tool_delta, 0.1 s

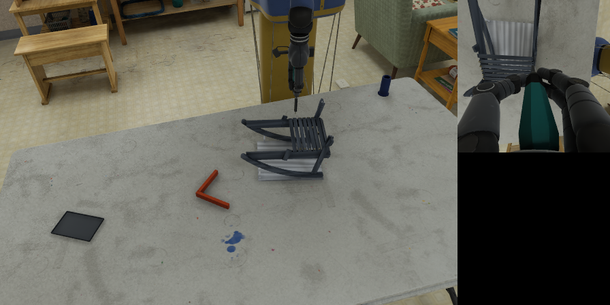R 186 772 1198, 0 100 2, 3 -2 100, 17, tips 0 -23 176, 15 15 177, -15 19 177. Base. Camera 1038, -5 66 75, 100 7 0

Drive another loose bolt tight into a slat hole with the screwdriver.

R501500502500500500485t500521491i500484493m500483494 B500500500
